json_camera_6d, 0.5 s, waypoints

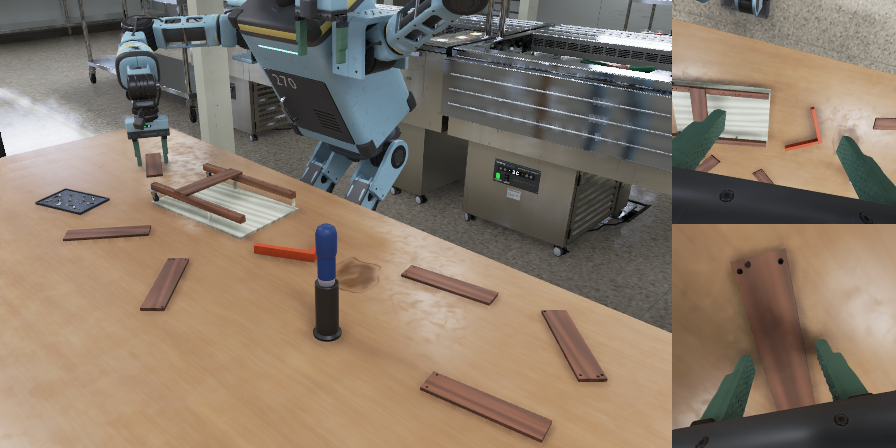R -517 -181 1730, 1 89 45, -96 14 -26, 60. L -32 -366 1315, 0 90 44, 70 32 -64, 110. Base. Camera 619, 0 -90 -44
{"right": {"position": [-0.517, -0.181, 1.730], "rotation": [0.293, 0.427, -0.856, -0.956, 0.137, -0.259], "gripper": 0.060}, "left": {"position": [-0.032, -0.366, 1.315], "rotation": [0.717, -0.308, 0.625, 0.697, 0.319, -0.642], "gripper": 0.110}, "base": [0.000, 0.000, 0.000]}

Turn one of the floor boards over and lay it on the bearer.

{"right": {"position": [-0.517, -0.175, 1.733], "rotation": [0.293, 0.427, -0.856, -0.956, 0.137, -0.259], "gripper": 0.060}, "left": {"position": [-0.032, -0.366, 1.315], "rotation": [0.717, -0.307, 0.625, 0.697, 0.319, -0.642], "gripper": 0.110}, "base": [0.000, 0.000, 0.000]}
